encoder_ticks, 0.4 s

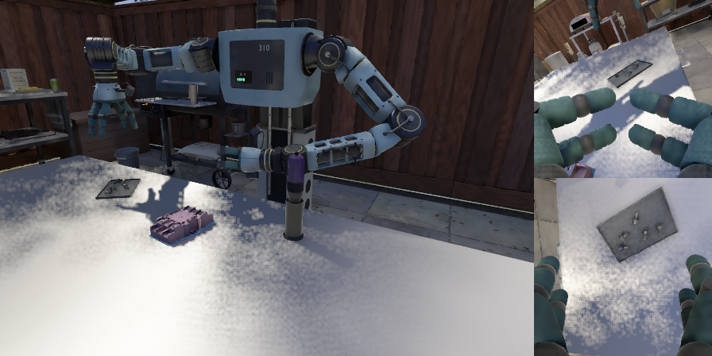R joints 63 79 -59 119 87 -96 29, 401 -330 185, 0 0 -100, 99 17 0, 112, tips 19 -66 131, 19 66 131, -19 66 131, -19 -66 131. L joints 0 53 -44 120 134 -26 -37, 339 8 120, 23 -97 -9, -90 -18 -40, 10, tips 19 13 109, 19 -13 109, -19 -13 109, -19 13 109. Torso joints 670. Base. Camera 1003 543 375, -82 -46 -34, -49 87 1
2760,2942,1376,3406,3042,957,2383,112,19,-66,131,19,66,131,-19,66,131,-19,-66,131,2043,2646,1547,3417,3576,1754,1633,10,19,13,109,19,-13,109,-19,-13,109,-19,13,109,670,0,0,2048

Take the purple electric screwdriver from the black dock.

2761,2939,1376,3404,3041,954,2383,112,19,-66,131,19,66,131,-19,66,131,-19,-66,131,1562,2518,1990,3447,3693,1627,1515,10,19,13,109,19,-13,109,-19,-14,110,-19,13,110,670,0,0,2048
